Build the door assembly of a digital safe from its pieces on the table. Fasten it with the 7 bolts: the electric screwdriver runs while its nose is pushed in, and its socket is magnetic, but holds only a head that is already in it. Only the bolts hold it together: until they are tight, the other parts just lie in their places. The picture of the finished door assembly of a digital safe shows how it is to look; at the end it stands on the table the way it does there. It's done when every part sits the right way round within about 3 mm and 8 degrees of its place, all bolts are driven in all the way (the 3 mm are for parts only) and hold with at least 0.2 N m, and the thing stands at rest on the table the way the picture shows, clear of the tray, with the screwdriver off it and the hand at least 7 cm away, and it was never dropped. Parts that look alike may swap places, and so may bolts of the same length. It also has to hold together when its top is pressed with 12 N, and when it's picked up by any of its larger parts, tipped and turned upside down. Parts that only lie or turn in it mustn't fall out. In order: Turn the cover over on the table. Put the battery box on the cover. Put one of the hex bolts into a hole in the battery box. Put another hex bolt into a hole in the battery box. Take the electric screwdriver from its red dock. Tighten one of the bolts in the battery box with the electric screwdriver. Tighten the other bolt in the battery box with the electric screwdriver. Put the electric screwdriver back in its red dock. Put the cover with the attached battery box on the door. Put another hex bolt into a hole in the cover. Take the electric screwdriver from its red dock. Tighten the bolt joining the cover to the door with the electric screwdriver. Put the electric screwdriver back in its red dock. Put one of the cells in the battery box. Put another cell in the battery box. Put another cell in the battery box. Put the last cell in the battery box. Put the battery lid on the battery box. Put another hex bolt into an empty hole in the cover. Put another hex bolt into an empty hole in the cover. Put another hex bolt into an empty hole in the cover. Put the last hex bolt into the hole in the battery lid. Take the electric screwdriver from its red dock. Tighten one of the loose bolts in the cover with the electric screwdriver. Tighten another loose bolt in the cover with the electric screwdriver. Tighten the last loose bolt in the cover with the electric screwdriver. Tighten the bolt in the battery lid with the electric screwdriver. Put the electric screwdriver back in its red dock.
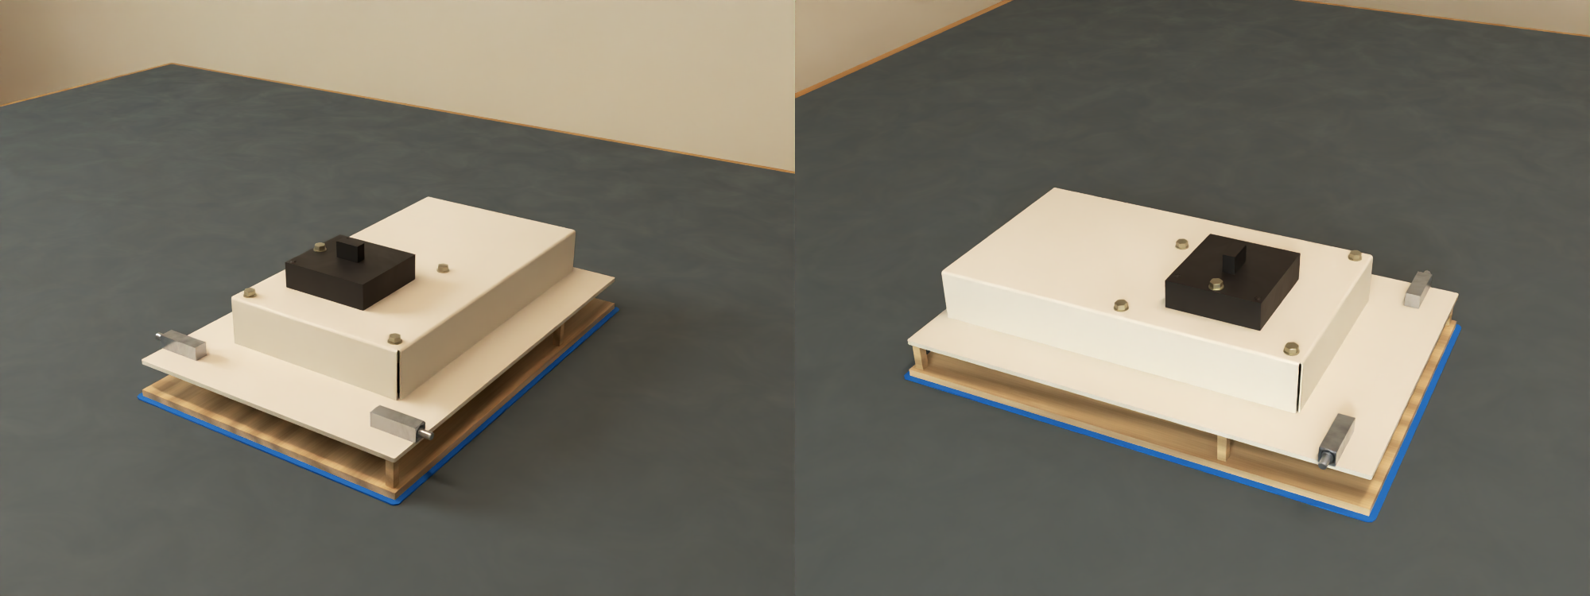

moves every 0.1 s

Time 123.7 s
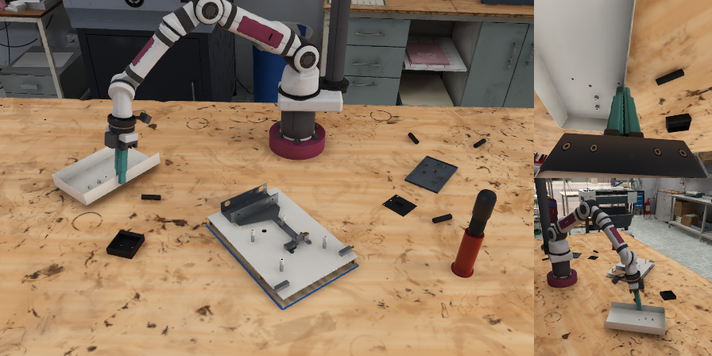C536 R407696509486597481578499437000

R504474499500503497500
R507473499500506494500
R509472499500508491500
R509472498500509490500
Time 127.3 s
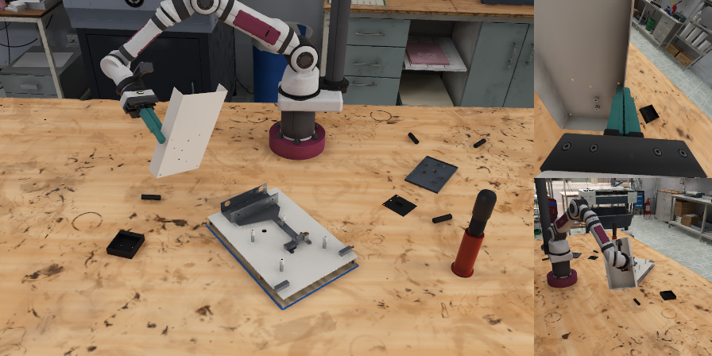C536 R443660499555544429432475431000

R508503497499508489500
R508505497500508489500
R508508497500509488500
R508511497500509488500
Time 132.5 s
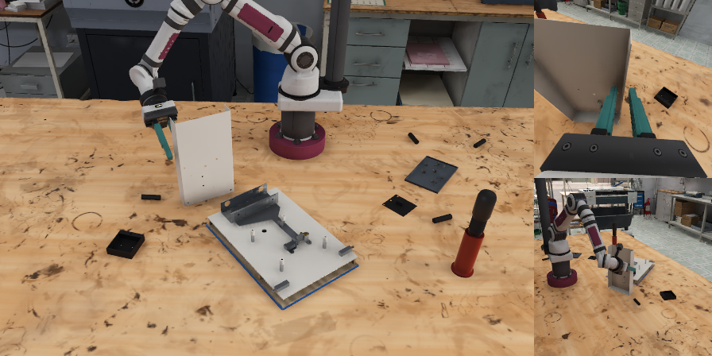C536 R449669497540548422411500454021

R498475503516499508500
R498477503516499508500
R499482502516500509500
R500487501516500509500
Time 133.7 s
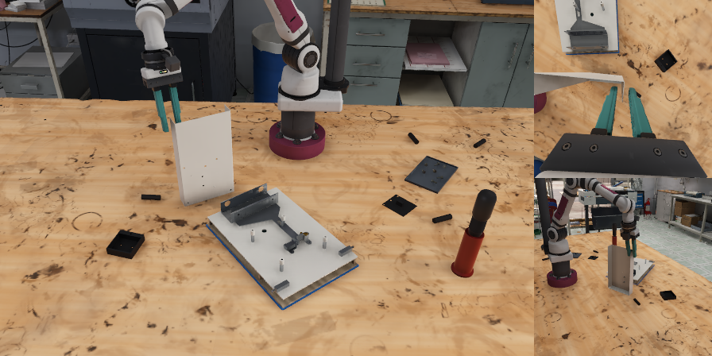C536 R448650499510598483411501454021

R500491501515500508500
R500492500513500507500
R499493500509500505500
R499496500505500503500
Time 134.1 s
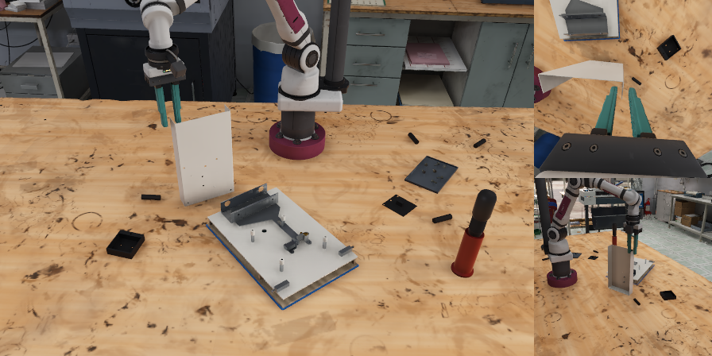C536 R448646499501600499411500454021

hold
R501500500501500501500
hold
R500500500500500500500
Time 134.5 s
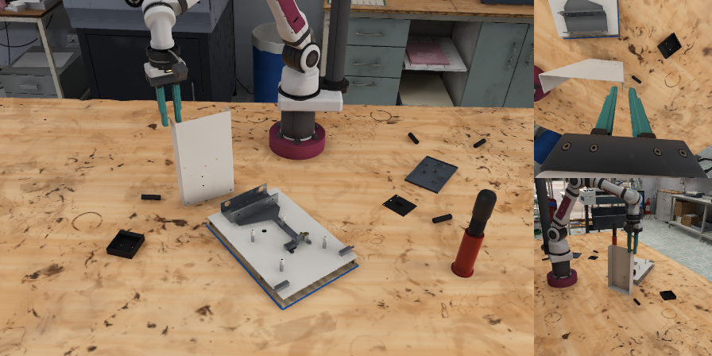C536 R448646499499600501411500454021

hold
hold
hold
R500501500503500501500
R500502501506500503500
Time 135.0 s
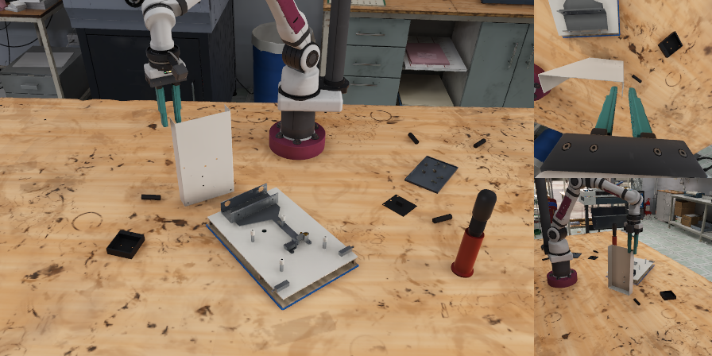C536 R448646499499600502411500454021

R501502501510500505500
R501503501514500507500
R500504501515500508500
R500503501515500509500
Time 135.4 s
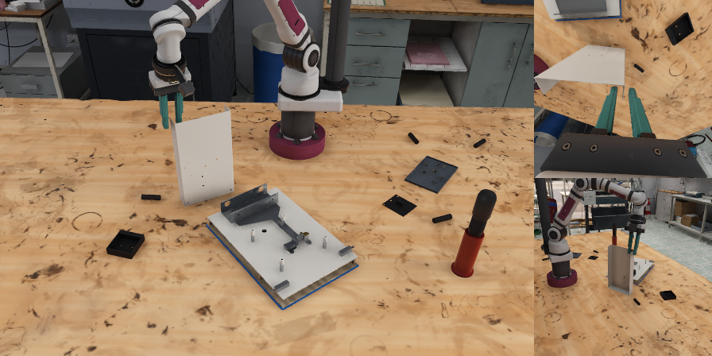C536 R448647499488597523411500454021

R500503501515500509500
R500502501514500508500
R500502501511500506500
R500501500507500504500
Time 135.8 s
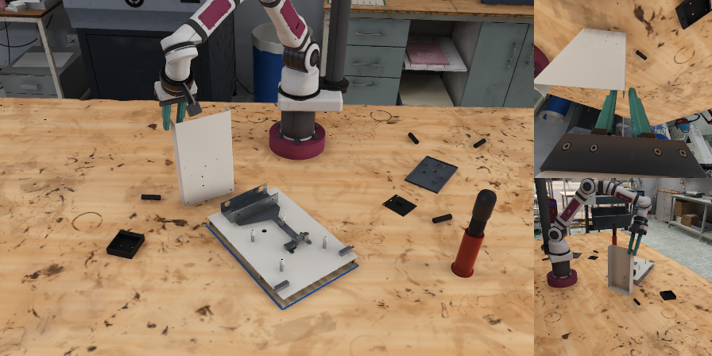C536 R448648500479590539411499454021

R500501500
R500500500501500500500
hold
R500500500500500500480
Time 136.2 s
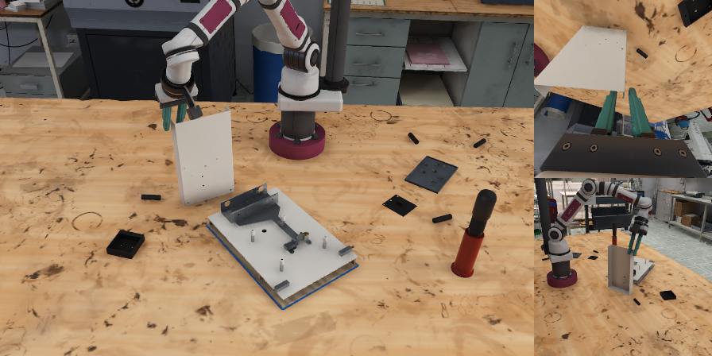C536 R448648500478588542411500454021

hold
hold
hold
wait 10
R498500504498500499500
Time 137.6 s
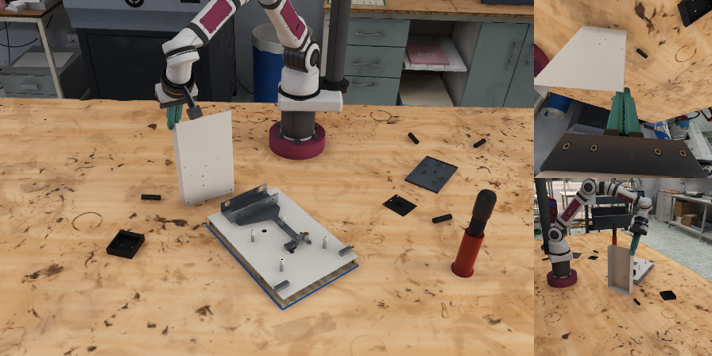C536 R448648500478588542411500454001

R495500508496500498500
R492500515493499496500
R489501521490499494500
R487502524489500494500
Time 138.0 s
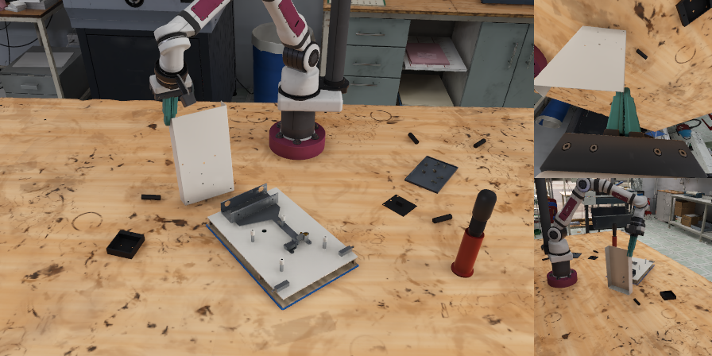C536 R445648506483593531411500454001

R486502524489500494500
R486504524488500494500
R486505524488500494500
R487507525489500493500
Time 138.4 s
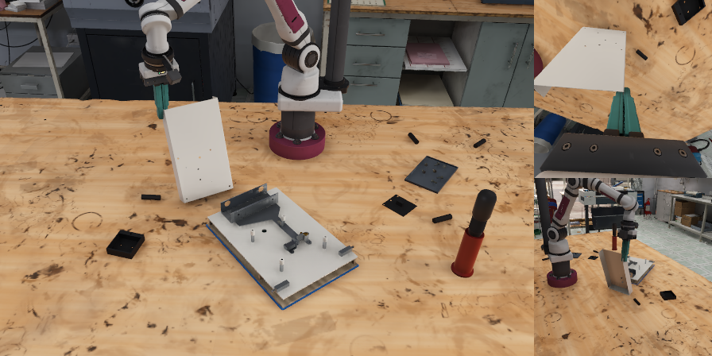C536 R439651516493599512411500454001

R488509525489499494500
R488511524489499494500
R488512524489500494500
R489514523489500494500
